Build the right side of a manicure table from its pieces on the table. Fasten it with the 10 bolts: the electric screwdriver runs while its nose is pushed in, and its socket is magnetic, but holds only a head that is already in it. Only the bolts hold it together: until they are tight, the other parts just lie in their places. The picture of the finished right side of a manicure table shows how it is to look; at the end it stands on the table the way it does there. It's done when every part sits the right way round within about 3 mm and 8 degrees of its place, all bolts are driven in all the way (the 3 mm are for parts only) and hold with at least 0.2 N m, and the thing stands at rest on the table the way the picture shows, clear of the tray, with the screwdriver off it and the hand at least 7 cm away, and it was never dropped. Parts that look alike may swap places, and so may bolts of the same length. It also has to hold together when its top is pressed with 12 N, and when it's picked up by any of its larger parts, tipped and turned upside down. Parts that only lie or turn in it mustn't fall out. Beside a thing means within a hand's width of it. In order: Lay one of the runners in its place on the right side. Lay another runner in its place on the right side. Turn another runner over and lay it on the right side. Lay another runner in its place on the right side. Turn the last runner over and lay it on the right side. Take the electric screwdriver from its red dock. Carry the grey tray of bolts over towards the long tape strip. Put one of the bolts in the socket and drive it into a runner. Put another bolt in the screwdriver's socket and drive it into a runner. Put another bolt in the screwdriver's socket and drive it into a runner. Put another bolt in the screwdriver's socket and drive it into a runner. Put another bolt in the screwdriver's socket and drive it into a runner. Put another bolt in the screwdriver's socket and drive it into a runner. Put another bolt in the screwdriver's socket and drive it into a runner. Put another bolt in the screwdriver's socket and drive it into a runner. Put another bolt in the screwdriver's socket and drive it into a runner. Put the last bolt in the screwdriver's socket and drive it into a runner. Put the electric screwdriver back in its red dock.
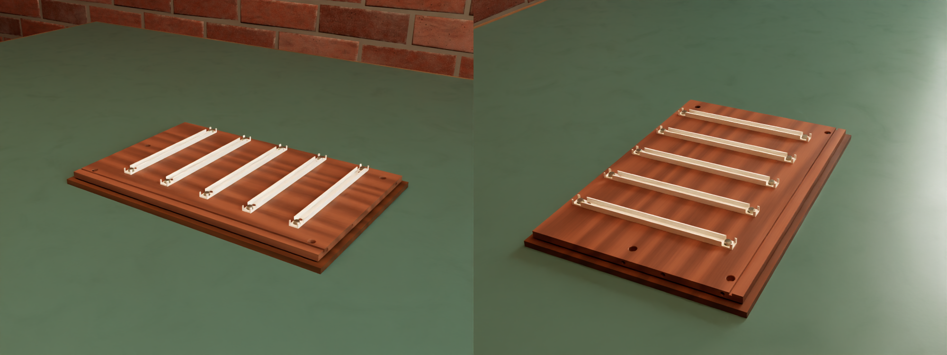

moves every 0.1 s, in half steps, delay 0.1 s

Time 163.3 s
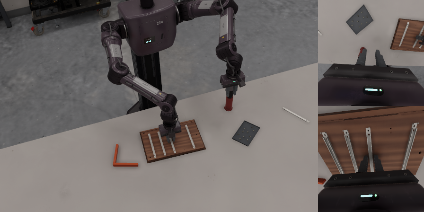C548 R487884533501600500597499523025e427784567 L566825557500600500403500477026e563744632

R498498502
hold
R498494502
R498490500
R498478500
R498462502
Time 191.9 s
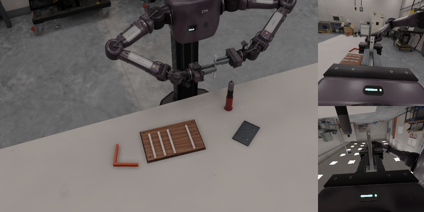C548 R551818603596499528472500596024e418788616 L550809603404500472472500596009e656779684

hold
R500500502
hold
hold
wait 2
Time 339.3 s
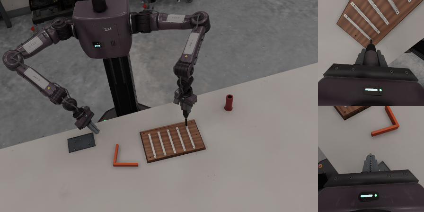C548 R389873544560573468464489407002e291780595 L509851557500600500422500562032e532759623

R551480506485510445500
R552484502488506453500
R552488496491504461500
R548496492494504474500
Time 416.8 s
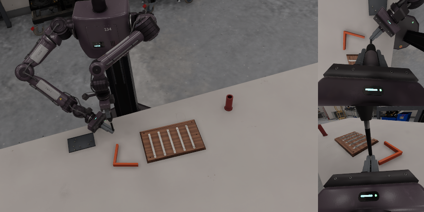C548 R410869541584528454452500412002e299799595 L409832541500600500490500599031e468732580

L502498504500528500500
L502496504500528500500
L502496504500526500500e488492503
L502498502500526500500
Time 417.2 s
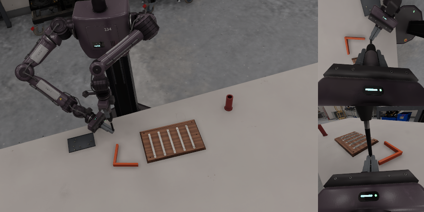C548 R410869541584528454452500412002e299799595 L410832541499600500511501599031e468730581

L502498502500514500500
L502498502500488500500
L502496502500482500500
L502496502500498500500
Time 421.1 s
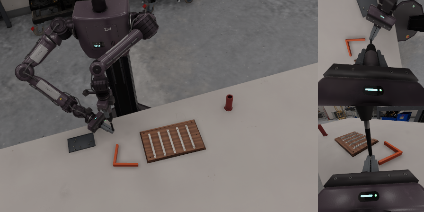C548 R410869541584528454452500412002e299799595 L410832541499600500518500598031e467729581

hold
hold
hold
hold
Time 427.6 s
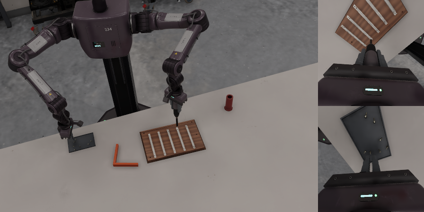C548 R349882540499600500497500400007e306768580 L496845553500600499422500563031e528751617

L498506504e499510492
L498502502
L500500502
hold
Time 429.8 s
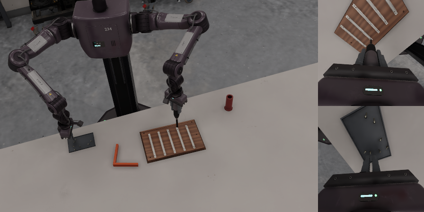C548 R349882540499600500497500400007e306767580 L496847553500600499422500563031e528753616

hold
hold
hold
hold
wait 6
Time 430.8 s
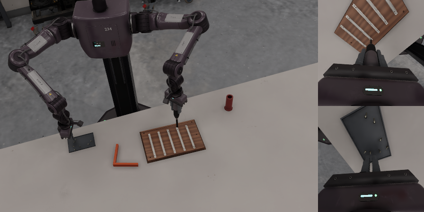C548 R349882540499600500497500400007e306767580 L496847553500600499422500563031e528753616

hold
hold
hold
hold
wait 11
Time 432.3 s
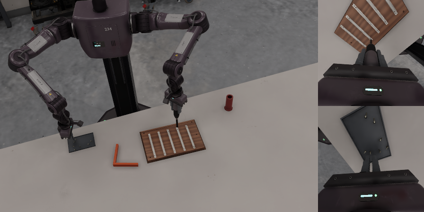C548 R349882540499600500497500400007e306767580 L496847553500600499422500563031e528753616

hold
hold
hold
hold
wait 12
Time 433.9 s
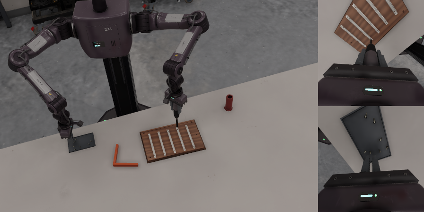C548 R349882540499600500497500400007e306767580 L496847553500600499422500563031e528753616

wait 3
R498500502500498500500
R498502502500496500500 L496498502
R500506502500496500500 L496502502
R498510502500496500500e502518500 L498504502
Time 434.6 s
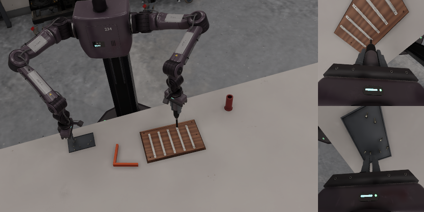C548 R349882540499600500499500400007e306767580 L496847553500600499422500563031e528753616

R498512502498494500500 L498504504
R498512504 L498502504
R498510504500498500500 L498500502
R498510502
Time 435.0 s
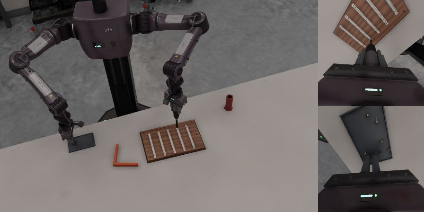C548 R349885540498600499502500400007e306770580 L496848553500600499422500563031e528754616

R498506500 L498498502
R498504502e500512500 L498498502
Le495492490
R498500504e498514504
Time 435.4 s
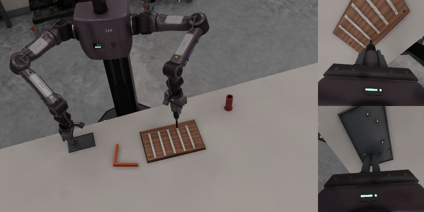C548 R349887540498600500502500400007e306772580 L496849554500600499422500563031e528755616

Le495488490
R496506504
hold
hold
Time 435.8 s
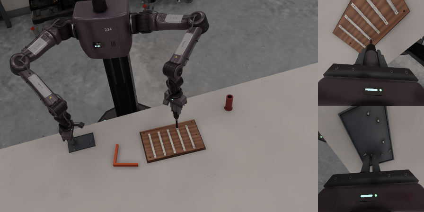C548 R349887540498600500502500400007e305774581 L496849554500600499422500563031e528753616

hold
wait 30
R498500502500498500493
hold
L498498504
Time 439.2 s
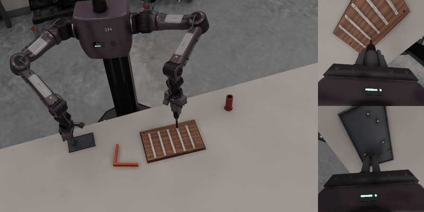C548 R349887540498600500503500400007e305774581 L496849554500600499422500563031e528753616

L498500504
L498502502
L498504502e499510492
L498504502
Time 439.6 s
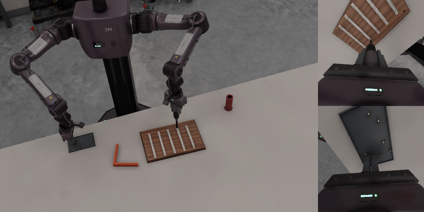C548 R349887540498600500503500400002e305774581 L496850554500600499422501563031e528753616

R500500502 L500506502
hold
hold
hold
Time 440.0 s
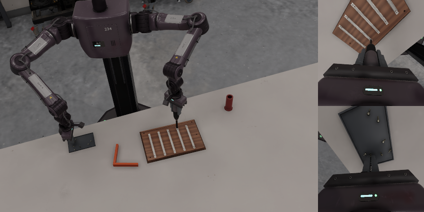C548 R349887540498600500503500400002e305774581 L496850554500600499422500563031e528755615

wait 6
L498504504
hold
hold
hold
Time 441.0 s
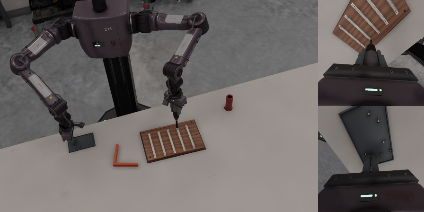C548 R349887540498600500503500400002e305774581 L496850554500600499422501563031e528755615

hold
hold
R498496500
R498492500 L500504502
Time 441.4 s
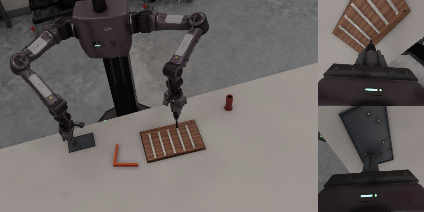C548 R349887540498600500503500400002e305774581 L496850554500600499422501563031e528755615

R500482500 L500506502
R502470502498502498500 L500508502
R512464501495504492500 L500508502
R524466502493506485500 L500508502
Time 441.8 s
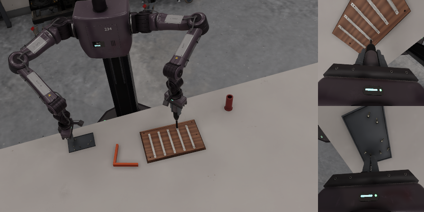C548 R350882540500600499502499400002e304772581 L496850553500600499422500563031e528755615

R541474505488512473500
R557482507483516463500 L498508504
R571484508482518455500
R581484507482520449500
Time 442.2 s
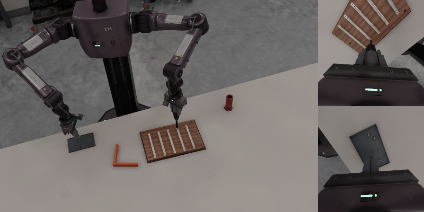C548 R360877541521597488491489401002e295772589 L496851554500600499422501563031e528755615

R583484507481520445500 L500506502
R581484507483518445500
R577482508485518445500e483534532
R577480510485516443500
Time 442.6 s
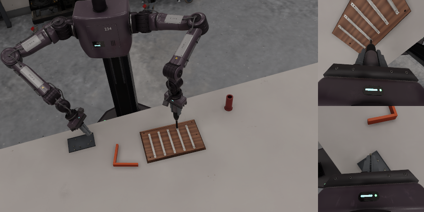C548 R378873542554579471471485406002e288779599 L496851553500600499422501563031e528755615

R577480510487514441500
R577478510489514443500
R575482506490510449500
R572488502492508456500
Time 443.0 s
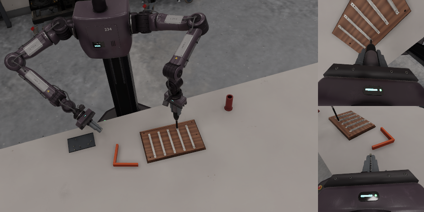C548 R395869544577547458456493411002e287789603 L496851553500600499422501563031e528755615

R566494497495504468500
R553500492496502480500
R537504491497502490500
R523504492
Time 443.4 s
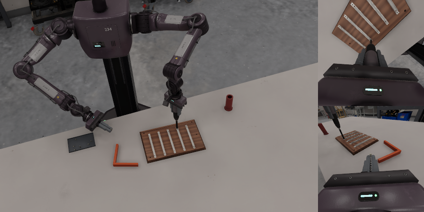C548 R408868542584529454452500412002e295800600 L496851553500600499422500563031e528755615

R512502497500500500500
R502500500
hold
hold
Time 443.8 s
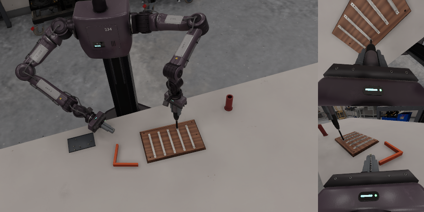C548 R410869541584528454452500412002e297802598 L496851553500600499422500563031e528755615

hold
hold
hold
hold
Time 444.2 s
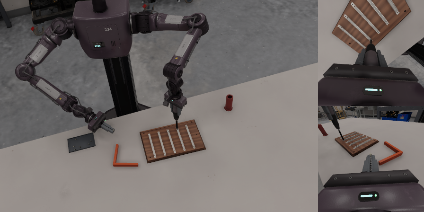C548 R410869541584528454452500412002e297802598 L496851553500600499422500563032e528756615

hold
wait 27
L498504502
L496502502500498498500
L492500503500500494500
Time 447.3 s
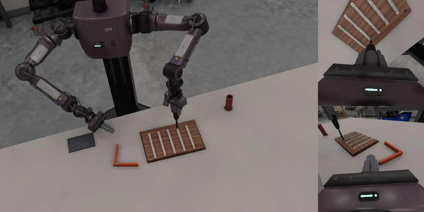C548 R410869541584528454452500412002e297802598 L496851553500600499422501563032e528755615

L486502501501500490500
L480502500503500484500
L474504498502500480500
L472504498502500478500
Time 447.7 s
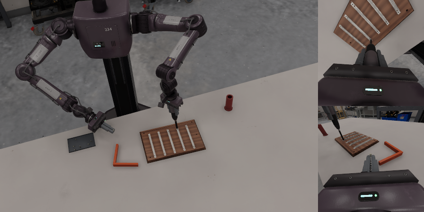C548 R410869541584528454452500412002e297802598 L492851553510599501422508562032e525753609

L470506498502502476500
L470510498502500476500
L470510498504500476500e432492431
L472508498504500478500e425484436
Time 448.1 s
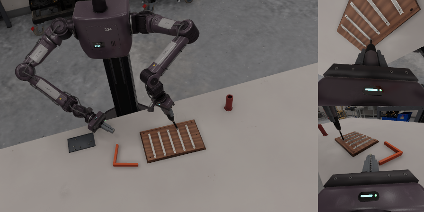C548 R410869541584528454452500412002e297802598 L486852552530595503425521563032e514751595

L476504500503500482500e432484451
L482496501501500488500e449486470
L482482501e467478487
L474466502498500506500e480464500
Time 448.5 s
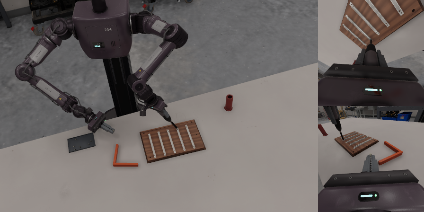C548 R410869541584528454452500412002e297802598 L481852551542591505428529563032e500747585

L460454499497500512500e487454509
L445448492498500520500
L433444489496500526500e506474520
L425440488496500528500
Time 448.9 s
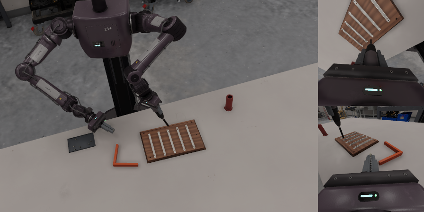C548 R410869541584528454452500412002e298802598 L470842550530595504425521563032e498739587

L419438489496500530500
R500498502 L417438489494500531500
L415448489496500524500
L411458489497500518500e473488486
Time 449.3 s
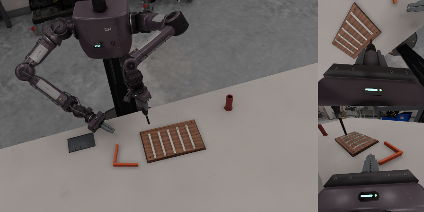C548 R410869541584528454452500412002e297802598 L452829547508600500422506562032e501735591

L407472488499500514500
L405484486
L403494488498500502500e425498464
L405494488
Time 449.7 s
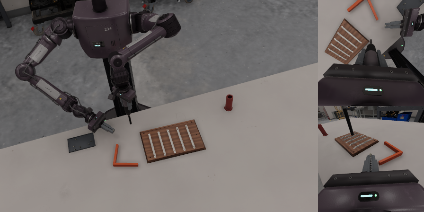C548 R410869541584528454452500412002e298802598 L431824544500600500422500562032e492733586

L413496491
L423502492
L445506494
L466508499
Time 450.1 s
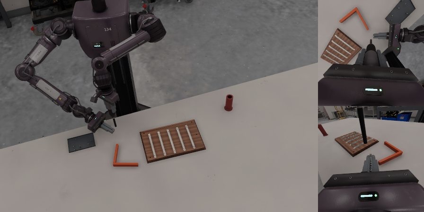C548 R410869541584528454452500412002e297802598 L412825541500600499422500562032e475734580

L486510501
L498510504
L502506504
L502502502
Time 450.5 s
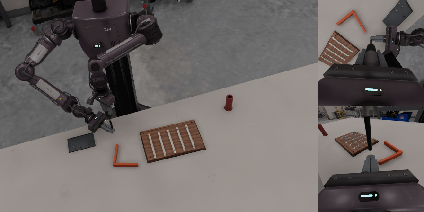C548 R410869541584528454452500412002e297802598 L409828541500600499422500562032e471736578

L502500502
hold
hold
hold
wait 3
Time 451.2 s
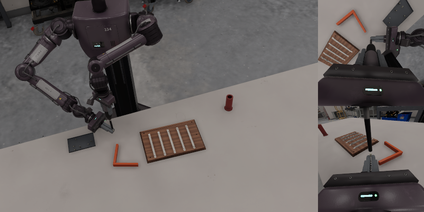C548 R410869541584528454452500412002e297802598 L409828541500600499422500562032e471736578

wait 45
L502500504
L502502504e496498500
L504504502
L504504502
L502508504
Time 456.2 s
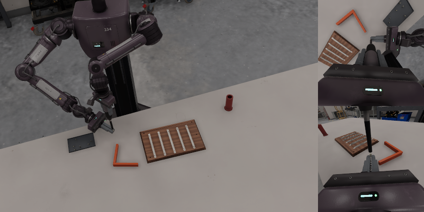C548 R410869541584528454452500412002e297802598 L409829541500600499422500562032e471736578

L502508504
L502506502
L504502502
hold
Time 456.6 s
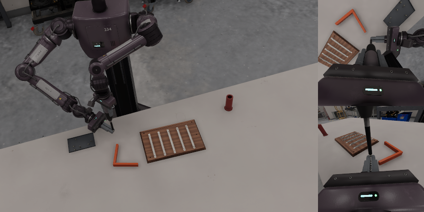C548 R410869541584528454452500412002e297802598 L409831541500600499422500562032e471737577

L502498504
hold
hold
hold
hold
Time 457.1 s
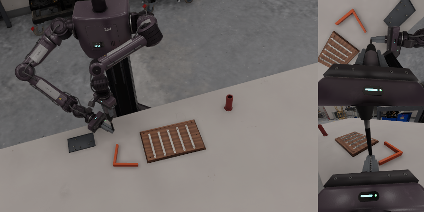C548 R410869541584528454452500412002e297802598 L410832541500600499422500562032e471738577

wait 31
R502500502500500500514
R502500502500500500512
hold
hold
hold
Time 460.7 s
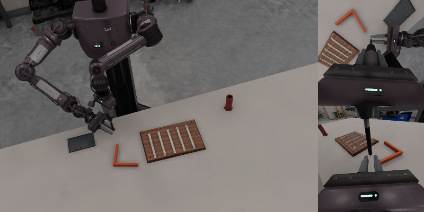C548 R410869541584528454452500412016e298802598 L410832541500600499422500562032e471738577

hold
hold
hold
hold
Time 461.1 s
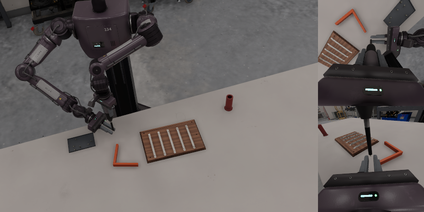C548 R410869541584528454452500412014e298802598 L410832541500600499422500562032e471737577

hold
hold
hold
hold
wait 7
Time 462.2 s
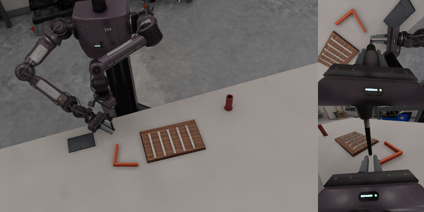C548 R410869541584528454452500412014e298802598 L410832541500600499422500562032e471738577

hold
hold
hold
hold
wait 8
